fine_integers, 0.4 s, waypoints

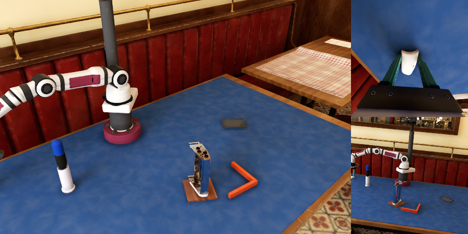R -411 -418 16, -13 -1 -99, 38 -92 -4, 44. Camera 354 -1134 804, -8 85 -52, 100 9 0
-41143,-41825,1620,-30583,-6140,1965,4409

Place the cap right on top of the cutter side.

-41143,-41825,4820,-30644,-6196,1775,3820
